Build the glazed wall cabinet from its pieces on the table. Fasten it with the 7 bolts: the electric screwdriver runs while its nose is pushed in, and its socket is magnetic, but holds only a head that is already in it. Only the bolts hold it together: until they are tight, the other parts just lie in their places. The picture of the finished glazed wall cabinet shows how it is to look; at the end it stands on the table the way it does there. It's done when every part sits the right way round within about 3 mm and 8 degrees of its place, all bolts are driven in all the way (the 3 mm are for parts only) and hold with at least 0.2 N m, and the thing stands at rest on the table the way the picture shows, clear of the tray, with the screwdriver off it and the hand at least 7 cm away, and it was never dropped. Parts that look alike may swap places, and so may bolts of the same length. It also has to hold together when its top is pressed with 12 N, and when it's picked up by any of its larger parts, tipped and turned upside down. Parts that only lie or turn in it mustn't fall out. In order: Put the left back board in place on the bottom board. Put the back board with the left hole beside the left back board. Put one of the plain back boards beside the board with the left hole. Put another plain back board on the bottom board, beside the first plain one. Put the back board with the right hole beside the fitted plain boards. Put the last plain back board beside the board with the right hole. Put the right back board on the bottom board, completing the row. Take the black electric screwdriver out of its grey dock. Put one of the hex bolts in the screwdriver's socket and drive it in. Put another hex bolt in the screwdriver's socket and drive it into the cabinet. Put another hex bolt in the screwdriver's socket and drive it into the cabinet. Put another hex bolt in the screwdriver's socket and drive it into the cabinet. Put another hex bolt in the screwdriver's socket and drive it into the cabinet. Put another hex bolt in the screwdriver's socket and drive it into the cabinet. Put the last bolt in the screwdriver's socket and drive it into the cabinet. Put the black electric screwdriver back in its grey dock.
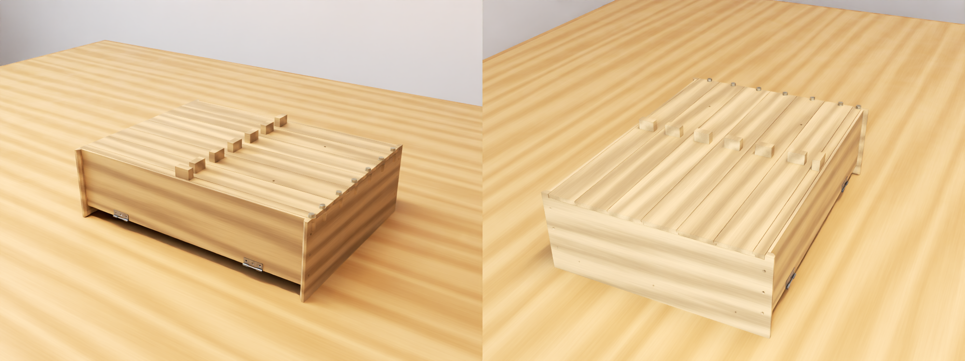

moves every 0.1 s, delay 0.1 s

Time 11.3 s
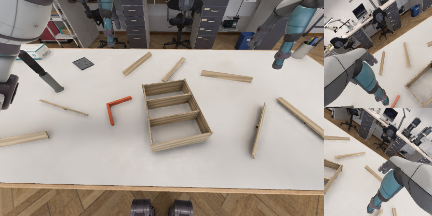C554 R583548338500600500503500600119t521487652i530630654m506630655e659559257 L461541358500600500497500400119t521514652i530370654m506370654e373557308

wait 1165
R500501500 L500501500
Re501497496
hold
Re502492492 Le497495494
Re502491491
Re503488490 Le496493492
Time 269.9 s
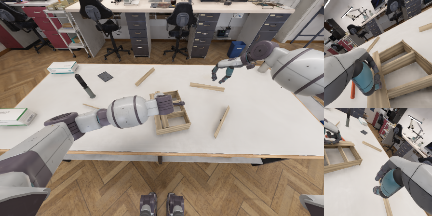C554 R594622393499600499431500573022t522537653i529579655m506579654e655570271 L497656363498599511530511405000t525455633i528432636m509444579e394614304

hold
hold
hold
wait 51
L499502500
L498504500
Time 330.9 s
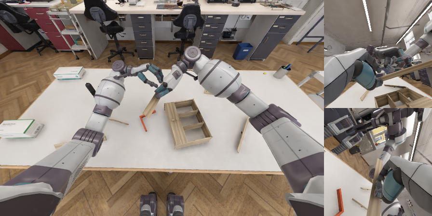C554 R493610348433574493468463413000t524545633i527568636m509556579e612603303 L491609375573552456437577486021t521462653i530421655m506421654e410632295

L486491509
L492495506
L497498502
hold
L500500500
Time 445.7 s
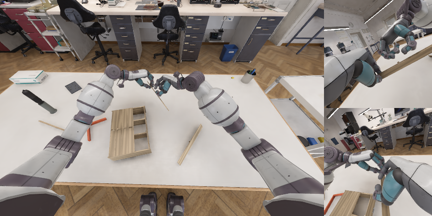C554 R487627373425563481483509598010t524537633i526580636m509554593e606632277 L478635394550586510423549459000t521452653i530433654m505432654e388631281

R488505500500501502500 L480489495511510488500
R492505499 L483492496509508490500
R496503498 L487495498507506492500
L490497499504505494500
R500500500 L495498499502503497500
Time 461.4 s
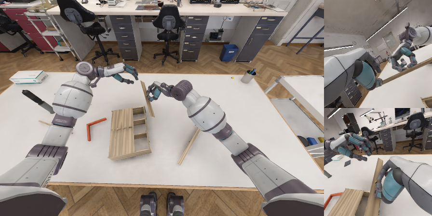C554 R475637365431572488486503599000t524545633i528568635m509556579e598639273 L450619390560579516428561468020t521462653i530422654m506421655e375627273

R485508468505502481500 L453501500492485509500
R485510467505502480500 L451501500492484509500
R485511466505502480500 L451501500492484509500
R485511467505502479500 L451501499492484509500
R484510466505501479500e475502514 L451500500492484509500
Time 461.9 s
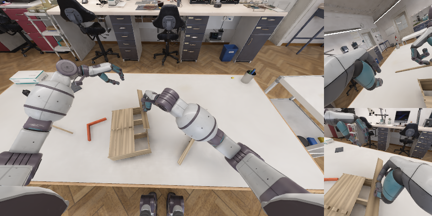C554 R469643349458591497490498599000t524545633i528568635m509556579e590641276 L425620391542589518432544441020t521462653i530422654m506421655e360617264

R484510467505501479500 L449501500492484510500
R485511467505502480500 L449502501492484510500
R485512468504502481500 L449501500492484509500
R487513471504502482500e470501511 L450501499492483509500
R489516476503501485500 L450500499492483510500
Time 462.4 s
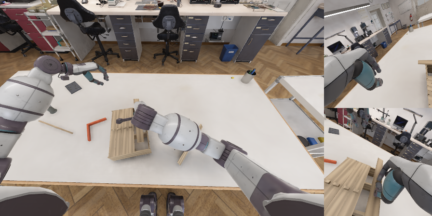C554 R463649334489599506492493599000t524545633i528568635m509556579e576643281 L399621391523596514447525419020t521462653i530422654m506421655e348604257

R492517483502501489500 L450499499492484510500
R495518490501500493500 L450501500492484510500
R498515495 L452501500492485509500
R499511498 L458501500493486508500
R500507499 L465500500494489507500
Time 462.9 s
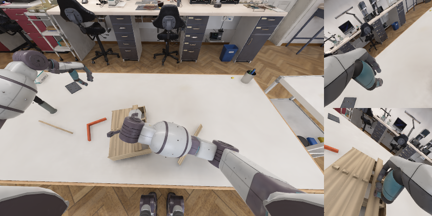C554 R461656329500600509492491599000t524545633i528568635m509556579e571644280 L374622391506600504468506405020t521462653i530422654m506421655e341593256

L476501500496492505500
L485500501498495504500
L493501500499498502500
L498500500
hold
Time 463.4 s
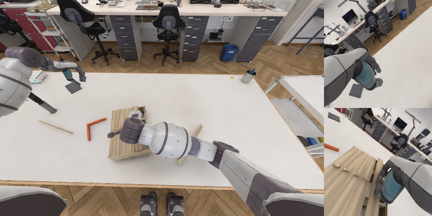C554 R461657329500600508491492599000t524545633i528568635m509556579e572644280 L366622391500600500476500403020t521462653i530422654m506421655e340591256

hold
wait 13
Rt502504499
hold
hold
hold
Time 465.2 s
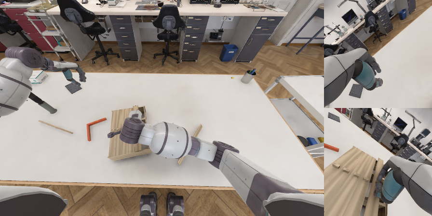C554 R461657329500600508491492599000t525545633i528568635m509556579e572644280 L367622391500600500476500403020t521462653i530422654m506421655e340591256

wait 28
Rt501505498
hold
hold
hold
R500502500499500499500
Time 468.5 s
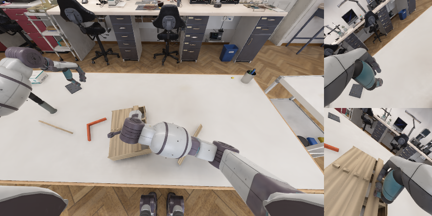C554 R461657329500600508491492599000t525545633i528568635m509556579e572644280 L367622391500600500476500403020t521462653i530422654m506421655e340591256

R499504500e499498503
R498506500
R499507500499499499500
R499507500
R500504501
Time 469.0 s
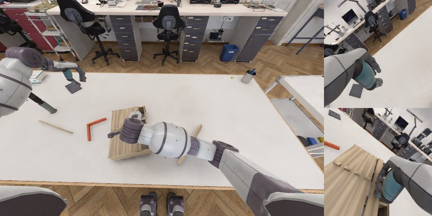C554 R461660329501600507491493599000t525545633i528568635m509556579e571644280 L367622391500600500476500403020t521462653i530422654m506421655e340591256

hold
R500501500
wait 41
R500500500501500500500
hold
hold
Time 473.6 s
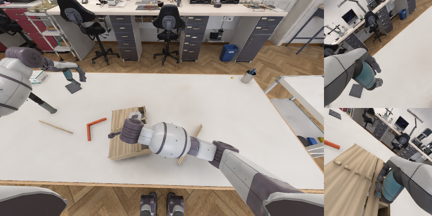C554 R461660329501600508490493599000t525545633i528568635m509556579e572644280 L367622391500600500476500403020t521462653i530422654m506421655e340591256

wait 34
Rt500504498
hold
hold
Rt501504499
R499501499
R498501499
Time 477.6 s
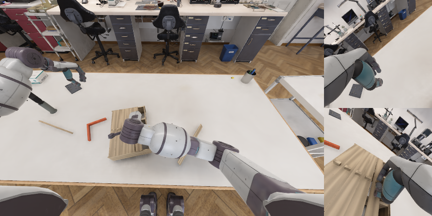C554 R461660329501600508490493599000t524545633i528568635m509556579e572644280 L367622391500600500476500403020t521462653i530422654m506421655e340591256

R497501499
R497500499
hold
hold
hold
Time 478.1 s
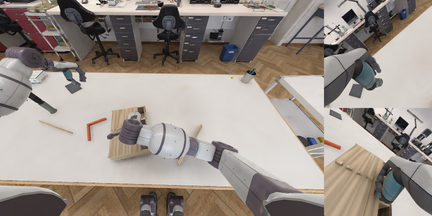C554 R460661329501600508490493599000t525545633i528568635m509556579e571644280 L367622391500600500476500403020t521462653i530422654m506421655e340591256

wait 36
Rt500502499i500498499
Rt500499500i500501500
hold
Rt500499500i500501500
Rt500499500
Rt500498500i500502500
Rt501497500i500503500
Rt500498500
Rt500499500i499503500m500499506
Rt499502500m500500507
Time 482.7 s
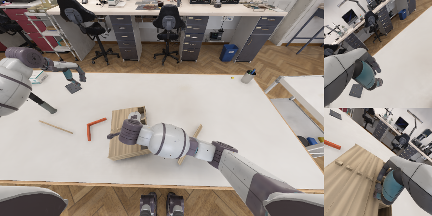C554 R460661329501600508490493599003t525541633i528573636m509555580e571644280 L367622391500600500476500403020t521462653i530422654m506421655e340591256

R500499500t500498500i499504499m500500507
R500497500t500496500i499506499m500500507
R500490500i499505500m500499506
R500483501m500499505
R500476501e494494511
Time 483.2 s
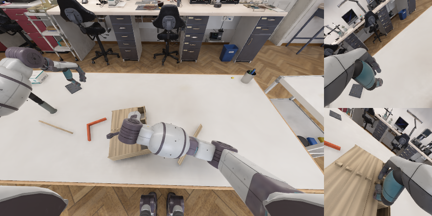C554 R460657329501600508491492599009t524537633i526579635m509554591e570644281 L367622391500600500476500403020t521462653i530422654m506421655e340591256

R500472501
R500473501
R500479501m500500501
R499488500
R499495500
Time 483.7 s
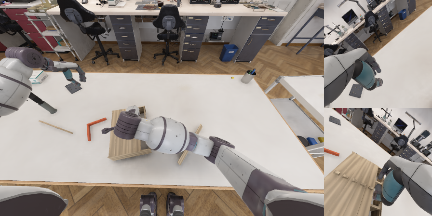C554 R460646329501600508490492599010t524537633i526580635m509554593e566641285 L367622391500600500476500403020t521462653i530422654m506421655e340591256

hold
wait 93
Rt500499502i500502503m500500501
Rt500492509i499512512m499502513
Rt501474519i500530519m498513538
Rt501461518i502541514m497548556
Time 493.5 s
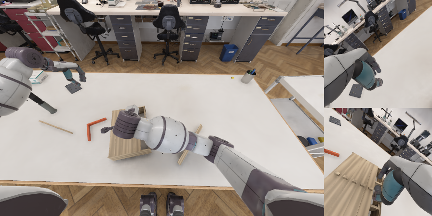C554 R460646329501600508490493599028t525527644i525594649m508556610e566641286 L367622391500600500476500403020t521462653i530422654m506421655e340591256

Rt499463510i505534505m498571545
Rt498475501i504516500m499561521
Rt497489498i503507499
Rt498494498m500511499
hold
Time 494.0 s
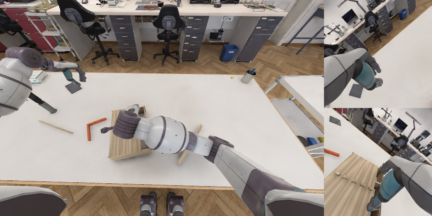C554 R460646329501600508490493599119t522488652i530628654m506629655e566641286 L367622391500600500476500403020t521462653i530422654m506421655e340591256

hold
Lt500503501i499496501m500501499
Lt500516503i498481504m500513488
Lt500532502i495468502m501525466
Lt501538500i494459498m502522449
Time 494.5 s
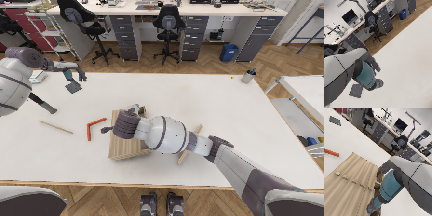C554 R460646329501600508490493599119t522486652i530628654m506630654e566641286 L367622391500600500476500403037t521478656i528403658m507437639e340591256

Lt501535496i494470495m502509456
Lt500523496i496482496m501501477
hold
Lt500504499m500499496
hold
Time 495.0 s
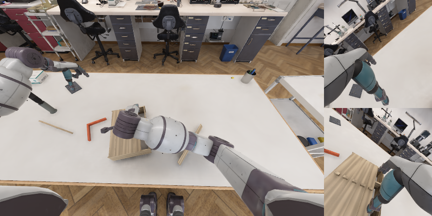C554 R460646329501600508490493599119t522486652i530628654m506630654e566641286 L367622391500600500476500403084t521514652i522371653m508446596e340591256

Li500499500m500499497
hold
hold
hold
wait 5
R504500500499499500500t499510502i500497501m500496500
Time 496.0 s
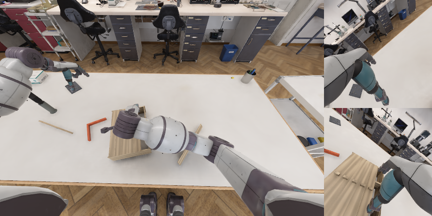C554 R460646329501600508490493599119t522486652i530628654m506630654e566641286 L367622391500600500476500403085t521514652i522370653m508445593e340591256

R510502500498497499500t499513502i500493501m500493500
R521505501496495498500t500515501i500490500m500490500e523495501
R531508502493493496500t500512500i500491499m500489500
R542509503491490495500t500510500i500492499m500489500
R551511504489488494500t500510500i500491500m500489500e550487497
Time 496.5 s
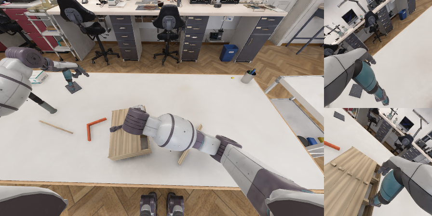C554 R471649329506600499480502598090t521505653i530615654m506616654e578639285 L367622391500600501476501403085t521514652i522370653m508445593e340591256

R556512505487487494500t500511500i500490500m500489500
R557512507487487493500t500511500i500489500m500489500
R556512506487487493500t500510500i500489500m500489500
R557513504487487493500t500509500i500489500m500489500e549477494
R557514503486487494500t500508500i500489500m500489500
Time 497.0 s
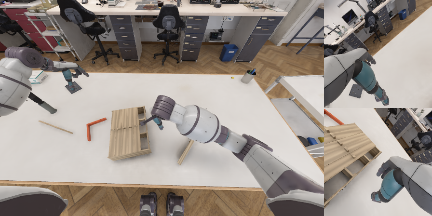C554 R500655330519596481460525588057t522521653i530598655m506599654e604630282 L367622391500600501476501403085t521514652i522370653m508445593e340591256

R557514502486487493500t500508500i500489500m500489500
R555515502487486493500t500509500i500489500m500489500
R555516503487486493500t500509500i500489500m500489500
R555517504487487493500t500510500i500489500m500489500
R555517505487487493500t500505500i500495500m500495500
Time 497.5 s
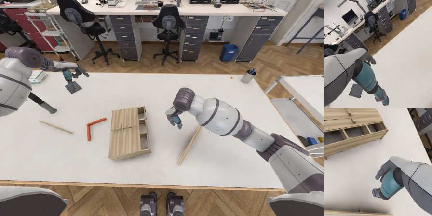C554 R528662331536587467446549569027t521534654i530580655m506581655e622619278 L367622391500600501476501403085t521514652i522370653m508445593e340591256

R553516504488488494500t500504500i500496500m500495500
R550515501489489494500t500500499m500499500
R543516499491491495500t500504498i500496499m500498499
R535517496493493496500t500508498i500494498m500497499
R526518495496496498500t500509498i500494498m500497499e512492491
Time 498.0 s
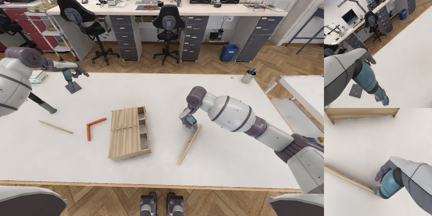C554 R552670330550577461440564548015t522540652i530574654m506577654e632612273 L367622391500600501476501403085t521514652i522370653m508445593e340591256

R517516493498498499500
R511513494m500499500
R506509494t500494502i500506502m500502501
R503505496
R501502499
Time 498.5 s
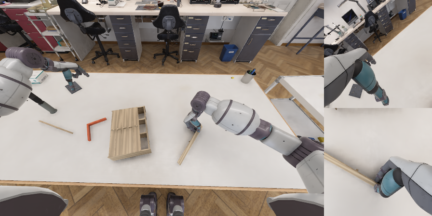C554 R558675328552576460440565546014t522542652i530575654m506575654e635611270 L367622391500600500476501403085t521514652i522370653m508445593e340591256

hold
Rm500502501
Rm500503501
hold
Rm500504501
hold
hold
Rm500505502
hold
hold
Rm500505502
hold
Rm500506502
hold
hold
Rm499506502
hold
hold
hold
Rm500507502
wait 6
Rt500501500i500498500m500502501
Rt500504500i500495500m500496500
Ri500495500m500495500
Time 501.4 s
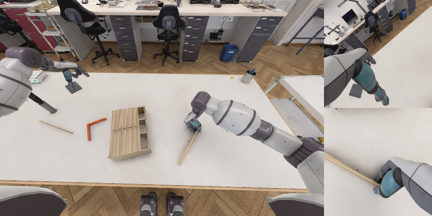C554 R558676328551576460440565546014t522541653i530575655m506575655e636611270 L367622391500600500476501403085t521514652i522370653m508445593e340591256

Rt500504500i500494500m500495500
Rt500503500i500494500m500495500
Rt500503500i500494500m500495500
Rt499503501i500495500m500494500
Rt500502500i500497499m500499500
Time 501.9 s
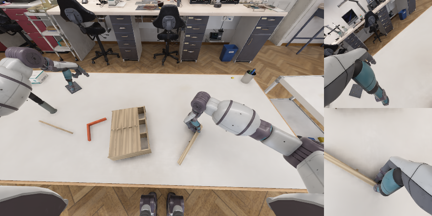C554 R558676328552576460440565546003t522544654i530567655m506567655e635611270 L367622391500600501476501403085t521514652i522370653m508445593e340591256

Rt501509497i499494497m500498498
Rt502516494i499490496m500497497
Rt502517493i499489495m500495497
Ri500487495m501494497
Rt501516495
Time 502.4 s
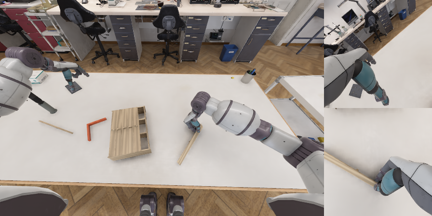C554 R558676328552576460440565546000t522547652i530566655m506567654e635611270 L367622391500600500476501403085t521514652i522370653m508445593e340591256

hold
Rm500495498
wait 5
Rt502516494
hold
hold
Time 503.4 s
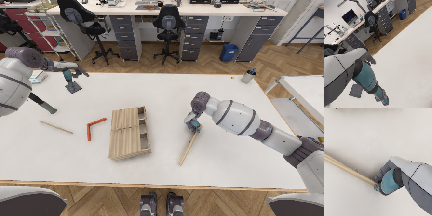C554 R558676328552576460440565546000t522547653i531566655m506567654e635611270 L367622391500600500476500403085t521514652i522370653m508445593e340591256

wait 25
R500499499 Lt500498501i500502501
R500496499 Lt500495501i500505501
R500492500 Lt500492501i500508502
R500485501 Lt500490501i500509501
R500479501 L501500500t500489501i500510501
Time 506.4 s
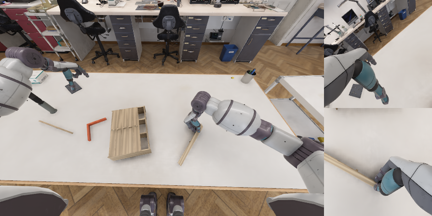C554 R558674327552576460440565546000t522547653i531566655m506567654e636610270 L367622391500600500476500403076t521508653i522377654m508445593e340591256

R497474503500500502500m500495498 L506500500499499498500i500510500
R492473507501500504500 L513500500497499496500i500510500
R484474515501500508500 L523500500495498493500t500498498i500510499
R476477523501500511500 L532500500493497491500t500495499i500511493
R469481529502500515500t502517494 L543501500491496489500t500492500i501511488
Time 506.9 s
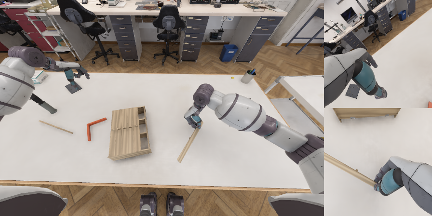C554 R553661332546580462435559547000t522547653i531566655m506567654e635608274 L373622390507600496478498403057t522497654i522395654m508445593e343594260

R465484533503499518500 L549501500490496487500t500491498i502509484
R464484536504499519500 L552500500490495485500t501490492i503508487
R463484538504500519500 L552500499490495485500t502490486i502509493
R463484538504500520500 L552500499490495485500t502490482i501510497
R462485537504500520500 L552501500490496485500t501491487i501506499
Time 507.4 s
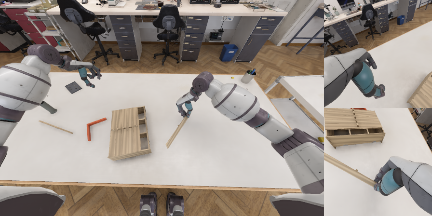C554 R535653349520592467420535549000t522547653i531566655m506567654e626613281 L399622389530593481483485402032t524481643i525411636m508445593e351601269

R462485537504499520500 L553500500490496485500t501491493i501505500
R462486537504499519500 L552500500489496485500t500490498i501505500
R463486537504500520500 L552500500489495485500i500504500
R463486536504500520500 L551501499490495485500t500497500e520517512
R463487536504500520500 L551502498490495485500t500499500
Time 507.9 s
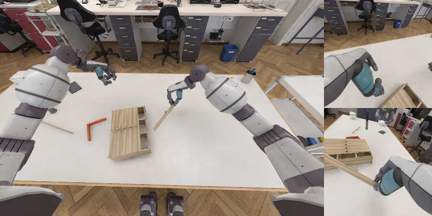C554 R515646368489596473413504549000t522547653i531566655m506567654e613619288 L426621388554578468486471405014t524467633i526420635m508446593e362610277

R461488537504500519500 L551502497490495485500t500498500
R462488538504500519500 L551503498490496486500t500496500
R463487538505500520500 L549504498491496487500t500499500i500502500
R462487537505500520500 L544505496493496489500t500497499i501505499m500500497
R462488535504500519500 L538507493494497491500t500494497i501507497m500501496
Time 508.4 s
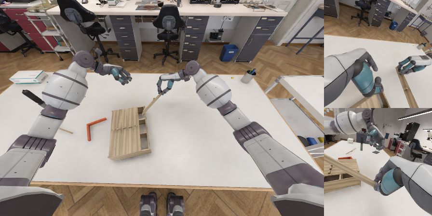C554 R495638387458588479416472547000t522547653i531566655m506567654e594624295 L452622386573557462484459410011t524465633i526421635m508446593e373620280

R465489531504500517500 L528507493t500499500i500498500m500500501
R471491526503500514500 L520507494498499497500
R479494519503501510500 L512506496
R486496513502501507500e485500505 L507504497
R493499506 L503501499
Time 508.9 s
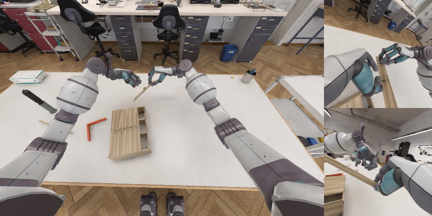C554 R480633401438577483426450545000t522547653i531566655m506567654e578626301 L464625383577550461484456412010t524463633i526420635m508446593e378624279

hold
hold
hold
hold
hold
hold
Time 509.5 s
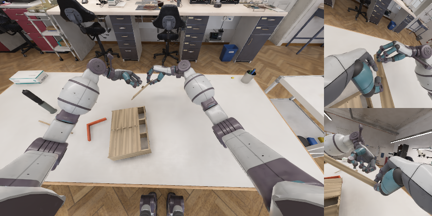C554 R479633402437576483427449545000t522547653i531566655m506567654e578626301 L465625383577550461484456412010t524463633i526420635m508446593e378624279

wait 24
L501501499
L502502498500500499500
L504503497
L504504497500499499500
L505504497501499499500
L504504497
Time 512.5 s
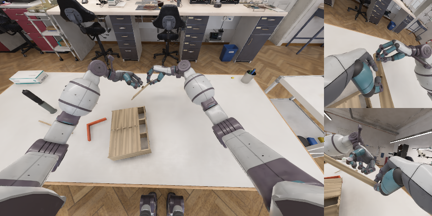C554 R479633402437576483427449545000t522547653i531566655m506567654e578626301 L466626382578549462484456411010t524463633i526420635m508446593e378626278

L505503497500500499500
L505503498
L505504498
L505503498
L505503497
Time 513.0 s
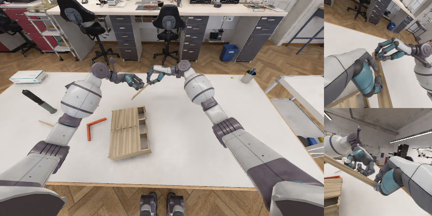C554 R479633402437576483427449545000t522547653i531566655m506567654e578626301 L469628381579548462483457411010t524463633i526420635m508446593e379627277

L505502497
L504502498
L503502499
hold
hold
